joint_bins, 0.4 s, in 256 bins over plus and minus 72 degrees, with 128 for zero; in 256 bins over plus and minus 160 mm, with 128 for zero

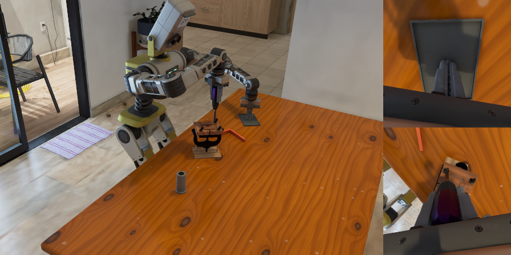R joints 105 24 -81 102 -73 102 10, 381 -49 278, 1 1 -100, 95 -32 0, 32. L joints 49 65 -60 100 -107 84 143, 416 354 15, 0 0 -100, 93 37 0, 2. Torso joints 350. Base. Camera 1055 -1539 993, -42 78 -47, 87 49 3

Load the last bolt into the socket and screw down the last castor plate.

124 128 132 128 125 131 129 51 129 129 129 129 130 130 126 0 128 128 128 128
